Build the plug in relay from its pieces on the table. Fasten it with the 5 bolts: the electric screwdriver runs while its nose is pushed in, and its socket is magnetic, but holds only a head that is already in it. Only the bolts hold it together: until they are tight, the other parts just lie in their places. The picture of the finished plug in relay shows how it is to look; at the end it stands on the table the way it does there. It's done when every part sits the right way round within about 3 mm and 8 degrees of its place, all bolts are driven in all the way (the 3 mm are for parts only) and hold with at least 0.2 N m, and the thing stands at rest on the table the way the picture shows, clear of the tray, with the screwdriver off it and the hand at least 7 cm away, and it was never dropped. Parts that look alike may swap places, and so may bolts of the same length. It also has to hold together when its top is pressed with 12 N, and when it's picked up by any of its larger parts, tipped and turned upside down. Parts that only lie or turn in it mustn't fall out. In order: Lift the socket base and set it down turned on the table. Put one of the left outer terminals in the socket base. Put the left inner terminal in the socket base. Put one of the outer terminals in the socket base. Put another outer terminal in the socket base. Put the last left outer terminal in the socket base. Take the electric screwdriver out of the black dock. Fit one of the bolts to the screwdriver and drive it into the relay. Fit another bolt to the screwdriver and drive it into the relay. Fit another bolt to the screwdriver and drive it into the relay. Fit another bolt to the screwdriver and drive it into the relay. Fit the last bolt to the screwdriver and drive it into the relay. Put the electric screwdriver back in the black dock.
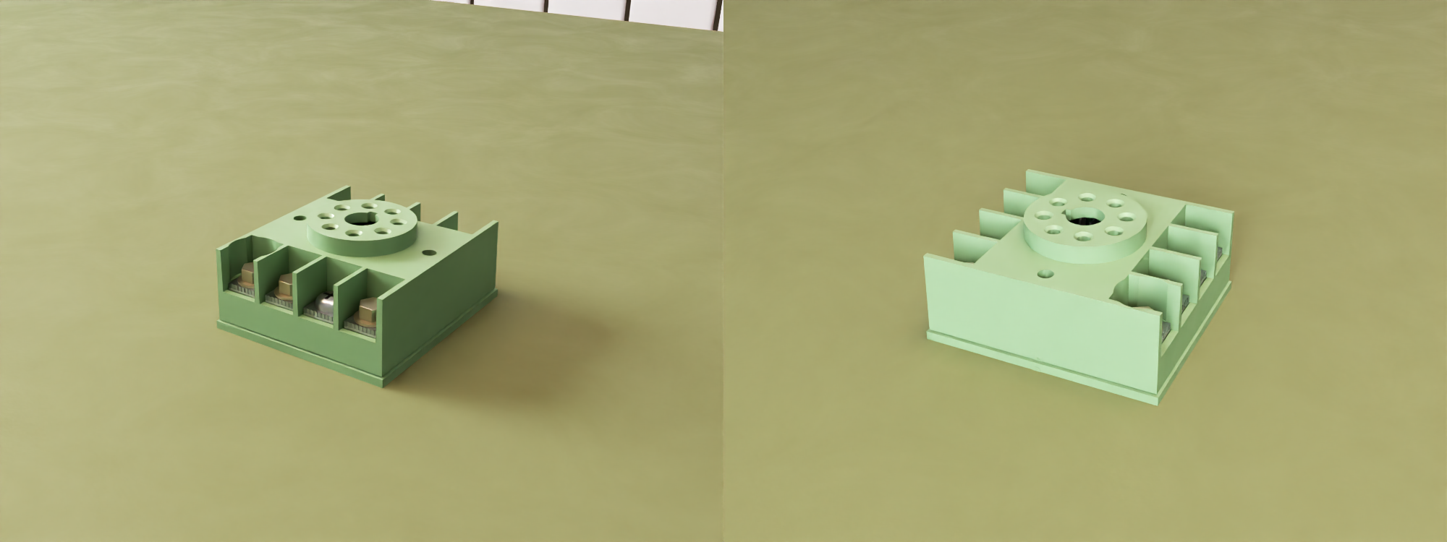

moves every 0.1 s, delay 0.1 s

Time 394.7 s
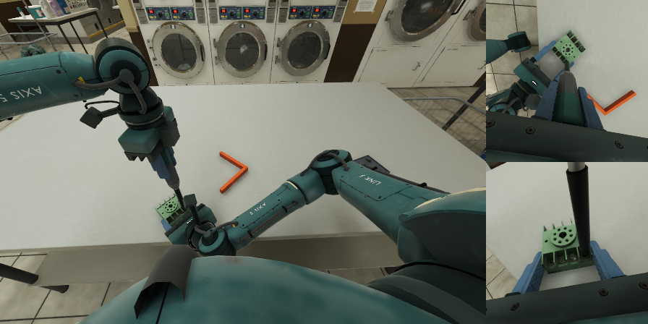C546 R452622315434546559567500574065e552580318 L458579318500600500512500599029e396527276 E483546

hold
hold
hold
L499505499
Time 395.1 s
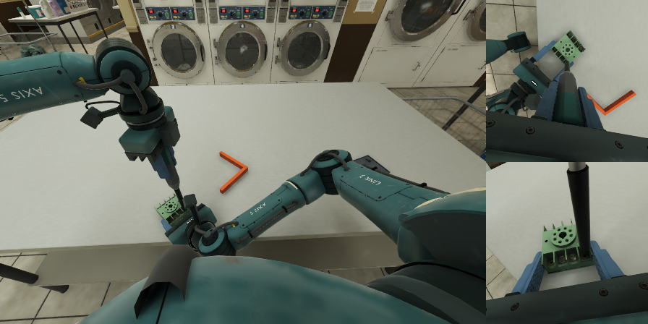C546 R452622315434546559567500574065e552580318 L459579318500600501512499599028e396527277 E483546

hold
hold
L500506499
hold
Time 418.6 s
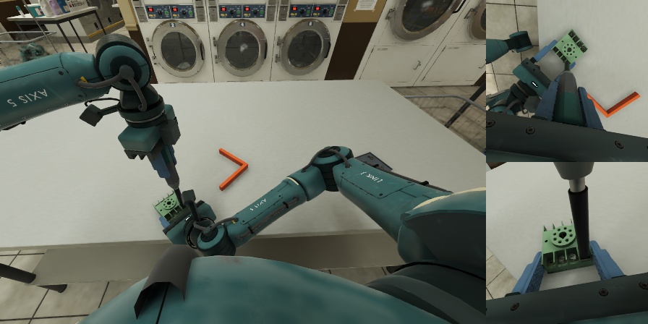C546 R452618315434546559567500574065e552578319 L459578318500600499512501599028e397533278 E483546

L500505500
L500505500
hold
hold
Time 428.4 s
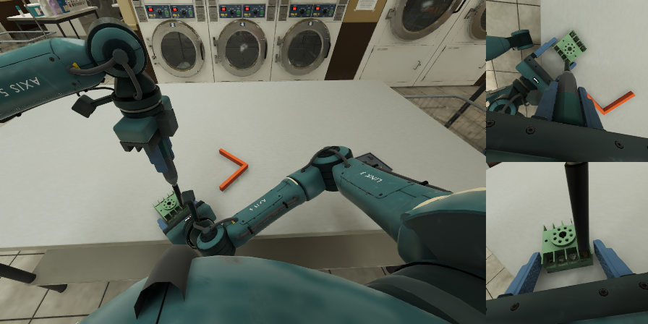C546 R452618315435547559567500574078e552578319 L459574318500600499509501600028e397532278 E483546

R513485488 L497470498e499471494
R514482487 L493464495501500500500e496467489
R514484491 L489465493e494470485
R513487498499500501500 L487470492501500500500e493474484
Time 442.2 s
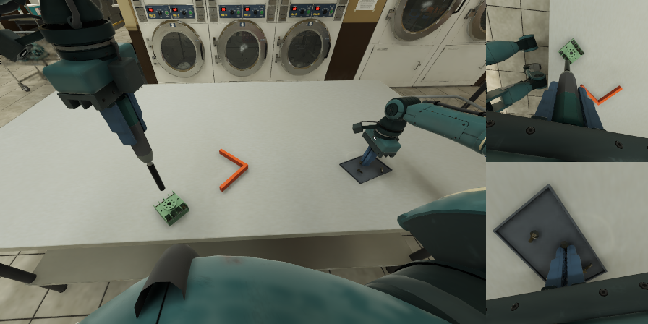C546 R610622364499600499497501600004e619549292 L453552314500600501509499600028e395512269 E483546

R500486500
R499479499
R496476498500499501500
R488479494501494501500
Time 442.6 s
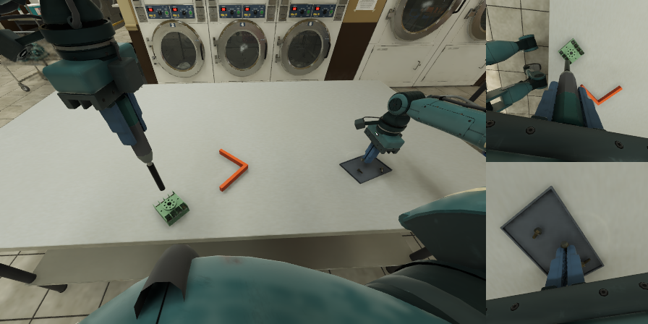C546 R610618364499600499497501600004e620548291 L453552314500600501509499600028e395512269 E483546

R478484489502488502500
R473488487503481503500
R472492486504476504500
R474494488506473504500
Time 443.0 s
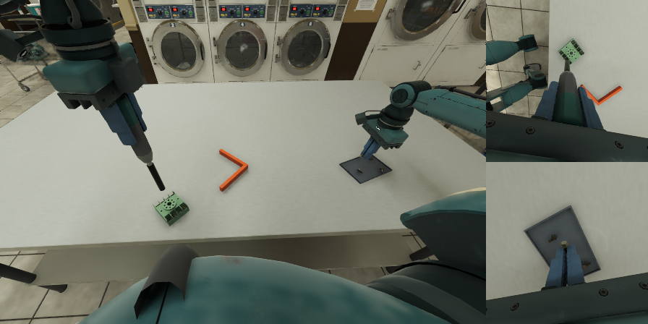C546 R602609360497600502480497598004e623545287 L453552314500600501509499600028e395512269 E483546

R476496490507472504500
R478497491507472503500
R480498491508471502500
R481499492508471502500
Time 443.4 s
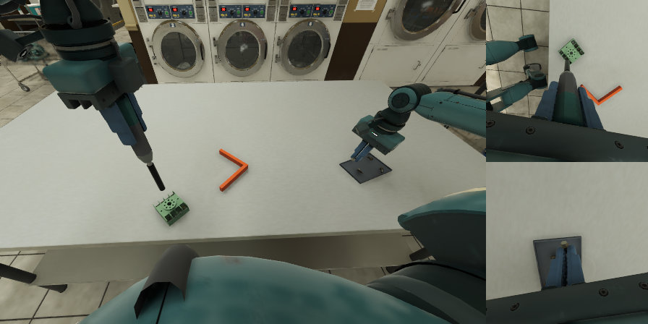C546 R592607355490599508446488583004e625542281 L453552314500600501509499600028e395512269 E483546

R481500492509471502500
R481499493510471501500
R483499493511470500500
R483500493511470500500
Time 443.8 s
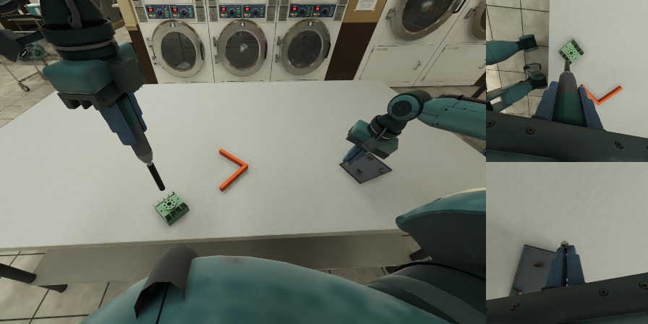C546 R583606352482597516414476544004e627539277 L453552314500600501509499600028e395512269 E483546

R483500494512471500500
R483499495513471499500e502500493
R484499495513472498500
R484499495514472497500
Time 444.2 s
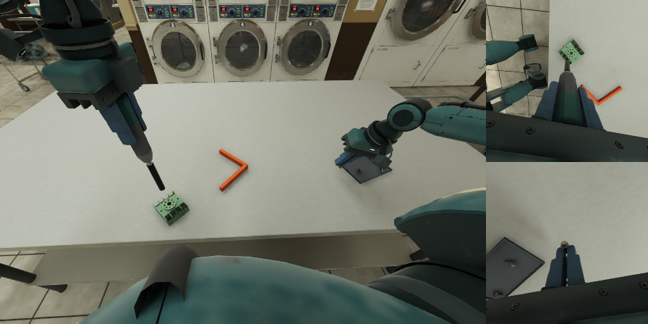C546 R575606349474593524404473497004e628537274 L453551314500600501509499600028e395512269 E483546

R484499495515472497500
R485499494515472497500
R485499494515473496500
R485499495517473495500
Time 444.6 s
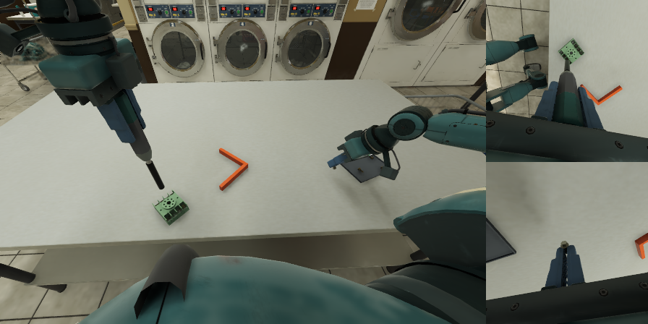C546 R568605347466589531414484452004e629535271 L453551314500600501509499600028e395512269 E483546

R485499495517473495500
R485498495517474494500
R485498495518475494500
R485499495519475493500
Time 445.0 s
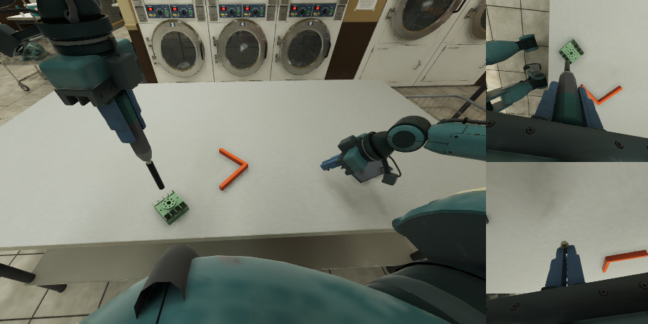C546 R561604345459583538440507420004e629533269 L453551314500600501509499600028e395512269 E483546

R486499495519475493500
R485499494520476492500e501502497
R485499494521477492500
R484499495521477492500
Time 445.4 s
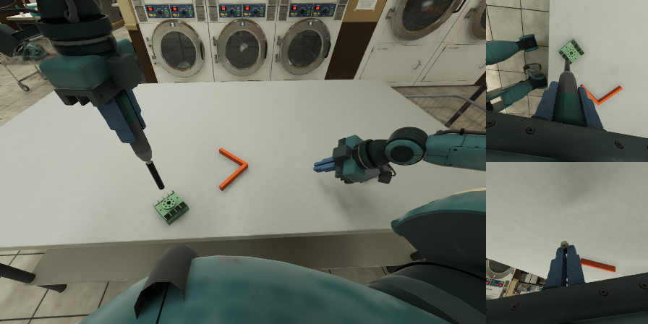C546 R556603343453577543471533410004e629533268 L453551314500600501509499600028e395512269 E483546

R485500494521478491500
R485499494521479490500
R485499494521479490500
R485499494522480490500
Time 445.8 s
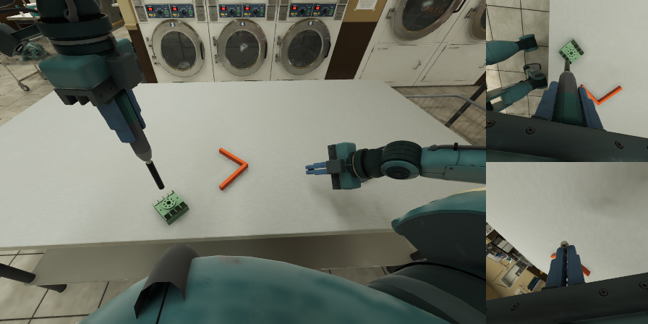C546 R549603340446568550507562422004e629533268 L453551314500600501509499600028e395512269 E483546

R486499494523481490500
R485499494523481489500
R485500495523482489500
R484500495524483488500
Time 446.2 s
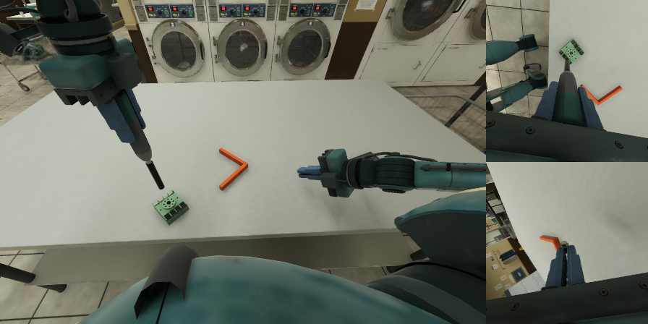C546 R541603337440558554542581459004e629536270 L453551314500600501509499600028e395512269 E483546

R484499495525483488500
R484498494525484488500
R484498493525485488500
R482499493525486487500
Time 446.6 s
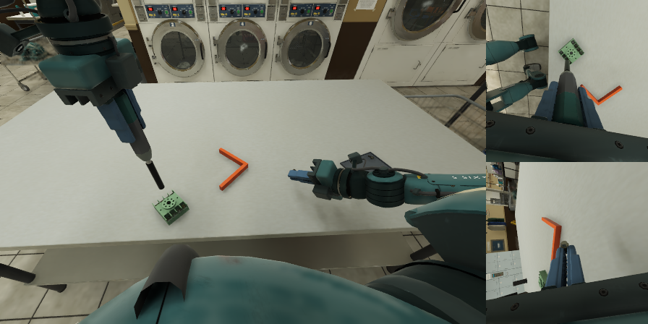C546 R534603335435549558562579503004e629540273 L453551314500600501509499600028e395512269 E483546

R481500493525487487500
R480500492525488487500e492507520
R479499491525488487500
R478500491524489487500
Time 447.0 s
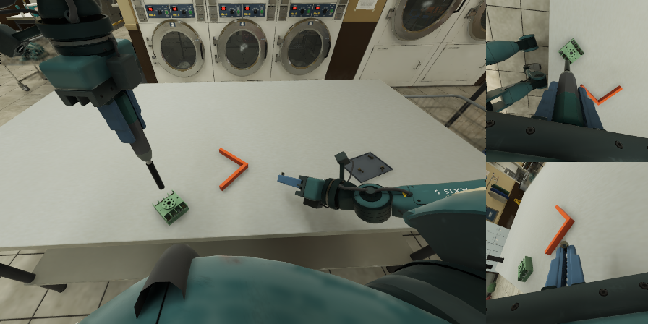C546 R526603331432539562571556543004e626544280 L453551314500600501509499600028e395512269 E483546

R477501490524490487500e486515525
R474500489523492488500
R470500489522493488500
R466502485517494491500
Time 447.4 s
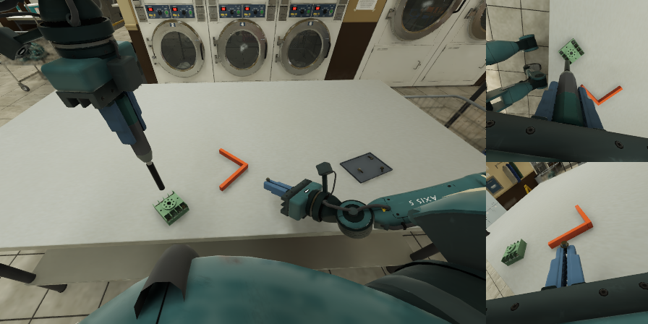C546 R515603327429529564570521569004e620550291 L453551314500600500509500600028e395512269 E483546

R461503483511496494500
R458503483505499497500
R455503483502500499500
R453504482e445531526
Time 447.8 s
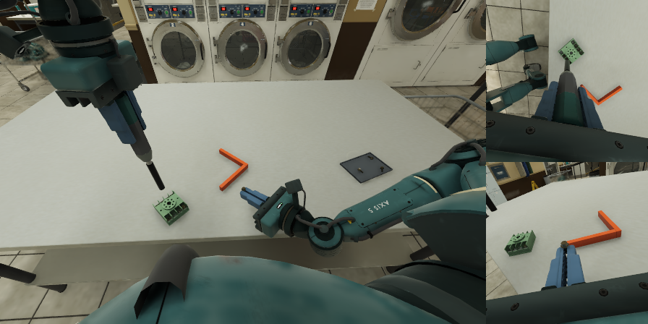C546 R498604320428525565567501575004e604562306 L453551314500600501509499600028e395512269 E483546

R452505483
R451504485
R451505487
R454504491e449517506
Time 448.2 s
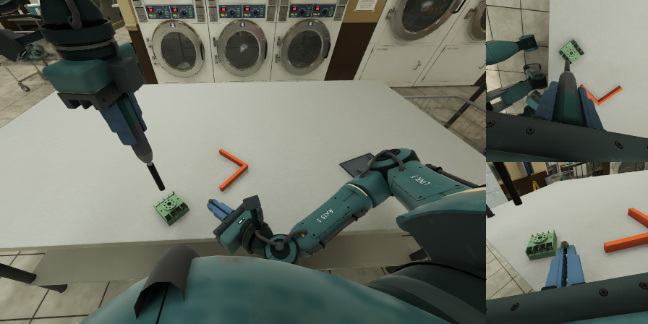C546 R480607313428524565567500574004e580577314 L453552314500600501509499600028e395512269 E483546

R458503494
R465501501
R474501508
R482500511
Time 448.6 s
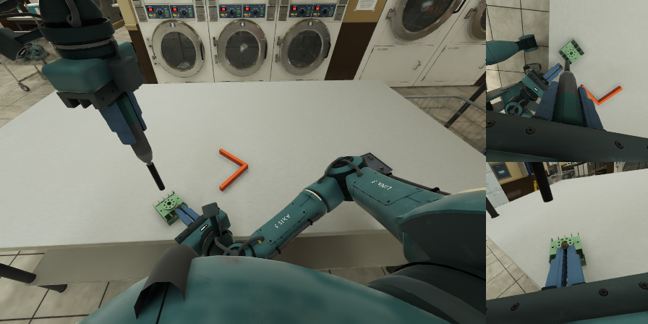C546 R458608310428524565567500574004e560583316 L453552314500600500509500600028e395512269 E483546

R489500510
R494500506
hold
R500500500
